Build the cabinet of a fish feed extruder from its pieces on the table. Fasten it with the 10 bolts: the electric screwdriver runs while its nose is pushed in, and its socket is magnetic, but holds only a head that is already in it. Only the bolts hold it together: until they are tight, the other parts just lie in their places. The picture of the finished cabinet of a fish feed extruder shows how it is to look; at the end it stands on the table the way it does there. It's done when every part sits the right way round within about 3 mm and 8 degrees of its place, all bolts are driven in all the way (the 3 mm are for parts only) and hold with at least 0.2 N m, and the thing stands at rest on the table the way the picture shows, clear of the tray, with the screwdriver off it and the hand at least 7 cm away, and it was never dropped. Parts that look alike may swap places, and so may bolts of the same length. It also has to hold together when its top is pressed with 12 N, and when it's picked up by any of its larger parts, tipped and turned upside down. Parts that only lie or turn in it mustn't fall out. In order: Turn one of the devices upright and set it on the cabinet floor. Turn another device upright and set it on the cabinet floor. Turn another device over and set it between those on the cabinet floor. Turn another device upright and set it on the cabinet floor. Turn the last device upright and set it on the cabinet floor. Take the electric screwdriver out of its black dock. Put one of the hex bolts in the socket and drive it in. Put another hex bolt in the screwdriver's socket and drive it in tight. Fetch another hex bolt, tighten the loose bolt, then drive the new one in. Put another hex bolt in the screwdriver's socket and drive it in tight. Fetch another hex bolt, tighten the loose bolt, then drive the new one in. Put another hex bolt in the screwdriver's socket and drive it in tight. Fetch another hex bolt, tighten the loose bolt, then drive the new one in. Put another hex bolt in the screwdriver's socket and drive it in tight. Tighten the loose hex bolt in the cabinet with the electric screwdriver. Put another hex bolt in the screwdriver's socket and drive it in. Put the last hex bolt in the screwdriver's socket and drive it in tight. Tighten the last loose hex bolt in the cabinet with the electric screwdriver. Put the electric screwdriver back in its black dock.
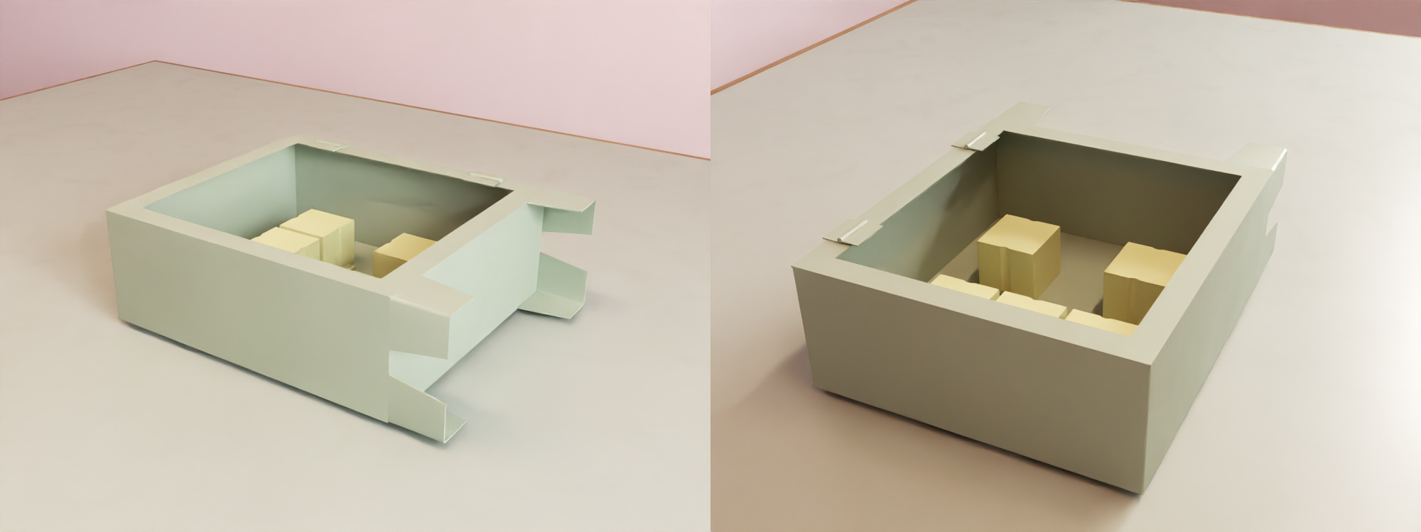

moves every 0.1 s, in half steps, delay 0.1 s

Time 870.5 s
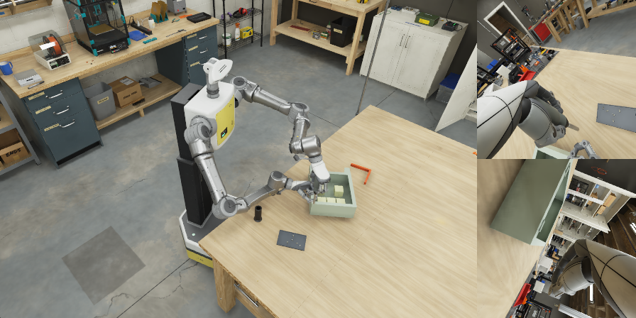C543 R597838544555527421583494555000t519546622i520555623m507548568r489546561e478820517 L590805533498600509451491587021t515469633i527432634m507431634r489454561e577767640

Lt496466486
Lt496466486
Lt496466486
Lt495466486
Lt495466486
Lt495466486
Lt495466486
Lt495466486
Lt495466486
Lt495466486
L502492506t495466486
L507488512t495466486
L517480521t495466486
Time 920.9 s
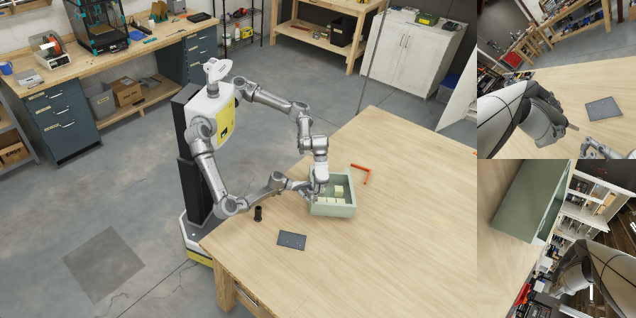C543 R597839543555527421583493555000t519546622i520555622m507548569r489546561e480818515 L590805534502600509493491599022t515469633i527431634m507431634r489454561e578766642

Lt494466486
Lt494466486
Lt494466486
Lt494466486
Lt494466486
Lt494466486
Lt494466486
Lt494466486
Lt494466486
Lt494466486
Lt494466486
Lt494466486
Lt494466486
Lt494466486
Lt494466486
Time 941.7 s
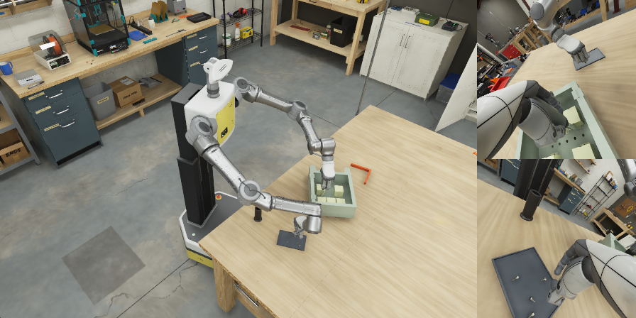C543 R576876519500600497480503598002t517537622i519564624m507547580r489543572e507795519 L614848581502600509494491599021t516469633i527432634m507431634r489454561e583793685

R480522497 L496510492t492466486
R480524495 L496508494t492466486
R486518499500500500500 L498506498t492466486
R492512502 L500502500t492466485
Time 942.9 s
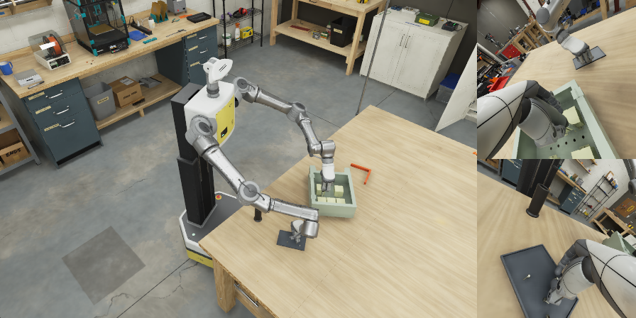C543 R573883518499600497480502598002t517537622i519564623m507547580r489543572e506798521 L614851580502600509494491599021t516469633i527432634m507431634r489454561e583794683

L498498498t492466486
Lt492466486
L500496498t492466485
Ri499502502 L500496500t492466485
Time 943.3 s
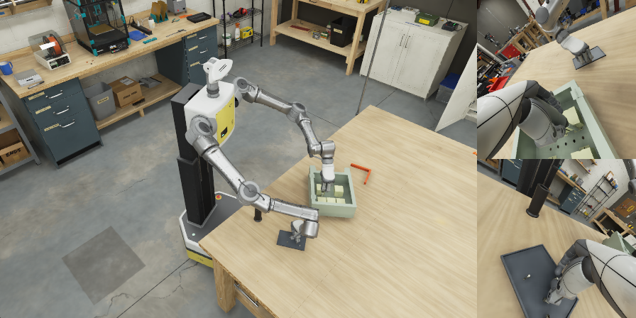C543 R573883518499600497480502598002t517537622i519564623m507547580r489543572e506798521 L614851579502600509494491599021t516469633i527432634m507431634r489454561e583795682

L502498502t492466485
Ri499503502 L502498504t493466485
Lt492466485
L500496506t492466485
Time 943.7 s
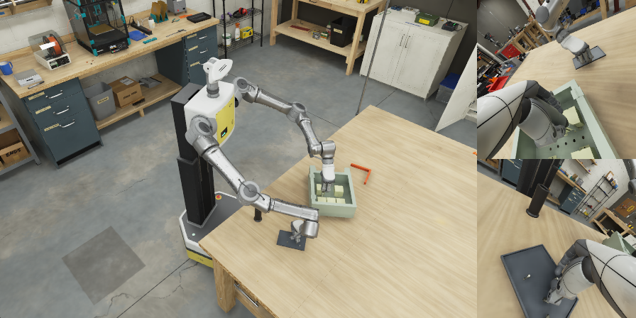C543 R573883518499600497480502598002t517537622i519564623m507547580r489543572e507798521 L614851579501600509494491599021t516469633i527432634m507431634r489454561e583795682

Ri499503502 L498496504t492466485
Lt492466486
L496500500t492466486
L498500498t492466486
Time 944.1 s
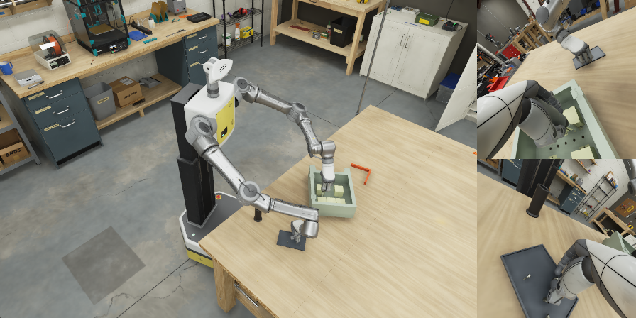C543 R573883518499600497480502598002t517537622i519564623m507547580r489543572e507798521 L614851580501600509494491599021t516468633i527431634m507430634r489454561e583795683

Lt492466485
Ri499503503 Lt492466485
Lt492466485
Lt492466485
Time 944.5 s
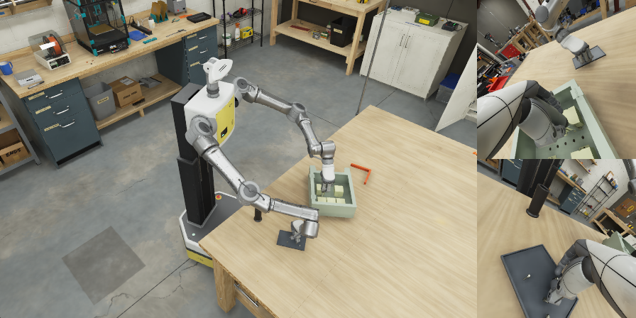C543 R573883518499600497480502598002t517537622i519564624m507547580r489543572e507798521 L614852579501600509494491599021t516469633i527432634m507431634r489454561e582795682

Lt492466485
Ri499504502 Lt492466485
Lt492466485
Rt500502500i500499501 L498498502t492466485
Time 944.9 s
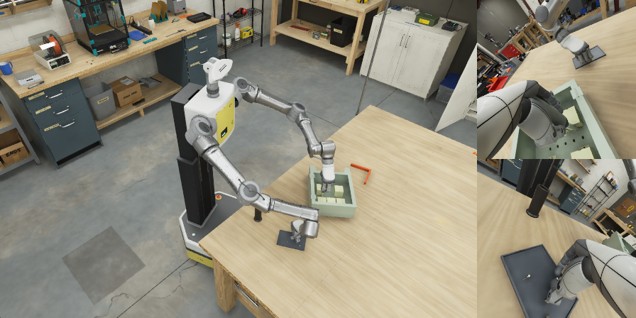C543 R573883518499600497480502598002t517537622i519564624m507547580r489543572e507798521 L614852579501600509494491599021t516469633i527432634m507431634r489454561e582795682

Rt500501500i500499500 L498500502t492466485
Rt500504499i501495498m500500498r500500498 L498504502t492466485
R496500502t500505499i501494498m500500496r500500497 L498508502t492466485
Rt500504499r500500497 L498510502t493466485
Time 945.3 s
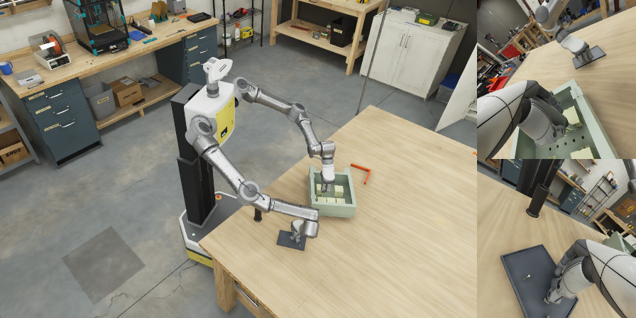C543 R573884518499600497480502598000t518539622i519561622m507547579r489543570e507798521 L614852580502600509494491599021t516469633i527432634m507431634r489454561e582795682

Rt500503499i500497499m500500497r500500497 L498512502t493466485
Rt500503499i500497499m500500497r500500497 L500512502t493466485
Rt500502500i500498500m500500497r500500497 Lt493466485
Rt500502500m500500497r500501497 Lt493466485
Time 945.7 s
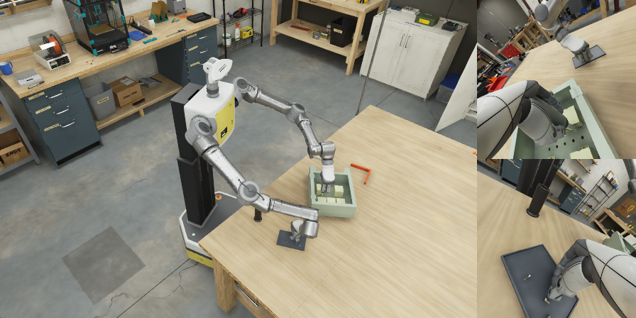C543 R572884518500600497480503598000t519543621i520557621m507547574r489544566e506798521 L614853579501600509494491599021t515469633i527432634m507431634r489454560e582796682

Rt500502500i500498500m500500497r500501497 Lt493466485
Rt500503499m500500497r500501497 L498508504t493466485
Rt500503499i500497499m500501498 Lt493466485
Rt500503499m500501498r500501498 L498508504t493466485
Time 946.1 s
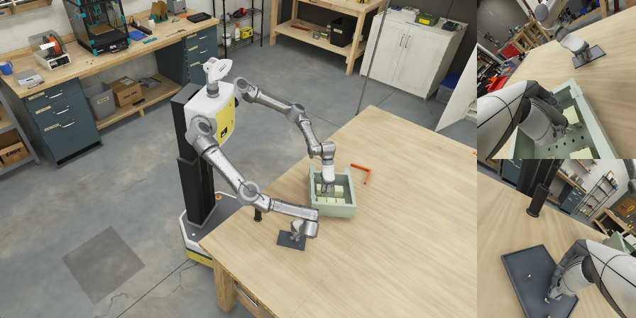C543 R572884518500600497480503598000t519544621i520556622m507547570r489545562e507798521 L614853579501600509494491599021t515469633i527432634m507431634r489454560e582796682

Rt500503499m500501499 Lt493466485
Rr500501499 L498510502t493466485
Rt500504499 Lt493466485
Rt500504499 L498510504t493465485m500516492
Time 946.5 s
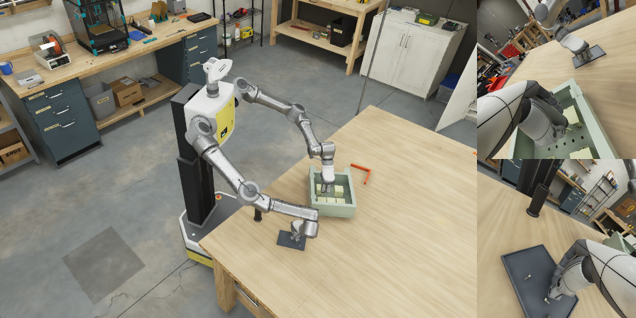C543 R572884518500600497480503598000t519544621i520556622m507548569r489546561e506798521 L614854579501600509494491599021t515469633i527432634m507431634r489454560e582796682

Rt500504499 Lt493465486
Ri501496499 Lt493465486
Rt500503499 Lt493465486m498515493
Lt493465486
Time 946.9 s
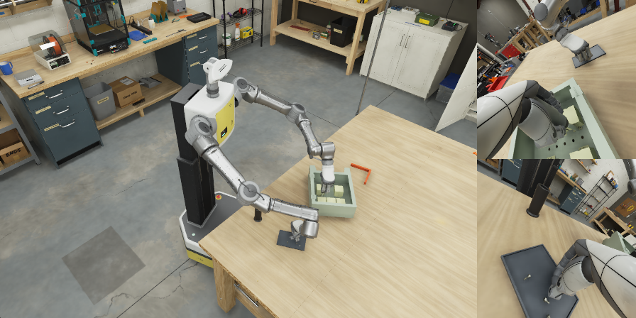C543 R572883518500600497480503598000t519544622i520556623m507548569r489546561e506798521 L614854579502600509494491599022t515469633i527432634m508431634r489454560e582796682

Rt500504498 L498510502t493465486m499516493
Rt500504498i500497498 Lt493466485m500516492
Rt500504498 L498510502t493465485
Rt500504498 L498510504t493465486m499515493
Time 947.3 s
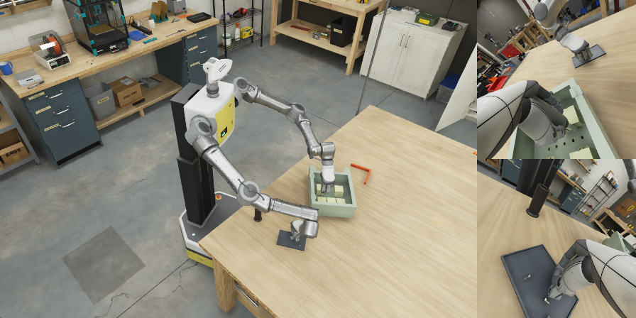C543 R572883518500600497480503598000t519544622i520556623m507548569r489546561e507798521 L614854579502600509494491599021t515469633i527432634m508431634r489454560e582796682

Lt493465486
Lt493465486
Lt493465486
L498510504t493465486
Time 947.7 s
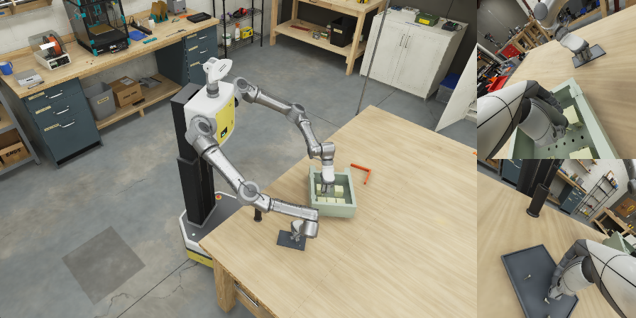C543 R572883518500600497480503598000t519544622i520556623m507548569r489546561e507798521 L614854579502600509494491599021t515469633i527432634m508431634r489454560e582796682

R496496502 Lt493465486
R498492502 L498510502t493465486
R498490502 Lt493465486
R498488502 Lt493465486
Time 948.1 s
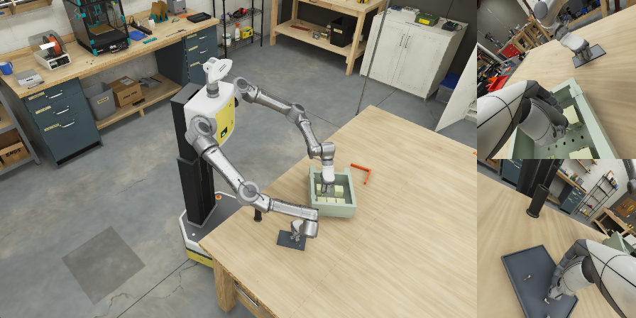C543 R572883518500600497480503598000t519544622i520556623m507548569r489546561e506798520 L614854579501600509493491599022t515469633i527432634m508431634r489454560e582796682

L498510504t493465486
R498496502 Lt493465486
Lt493465486
Lt493465486
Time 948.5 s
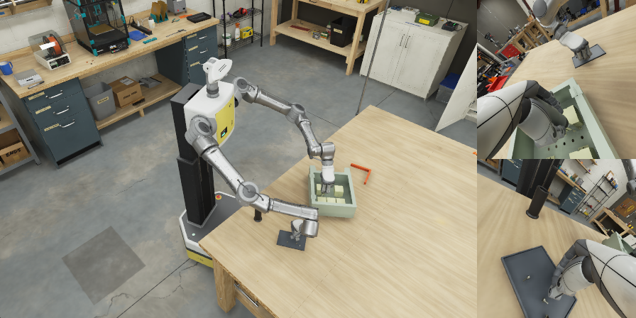C543 R572882518500600497480503598000t519544622i520556623m507548569r489546561e506798519 L614854579502600509494491599022t515469633i527432634m508431634r489454560e582796682

Lt493465486
Lt493465486
Lt493465486
Lt493465486
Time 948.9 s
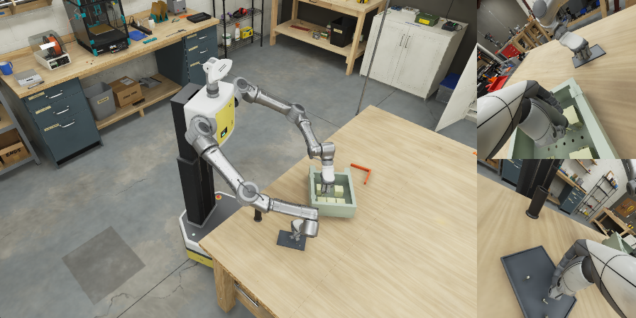C543 R572882518500600497480503598000t519544622i520556623m507548569r489546561e506798519 L614854579502600509494491599022t515469633i527432634m508431634r489454560e582796682

Lt493465486
Lt494465486
Lt494465486
Lt494465486
